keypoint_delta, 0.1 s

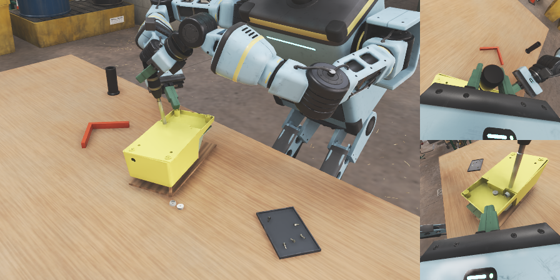R -102 529 1110, 37 48 -80, -90 -2 -43, 0. L -169 393 1009, -68 64 35, 33 -15 93, 32. Base. Camera 656, 0 51 86, 100 0 0

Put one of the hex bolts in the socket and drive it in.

R499513499501507505501507505 L498507488487500476509493535 B500500500
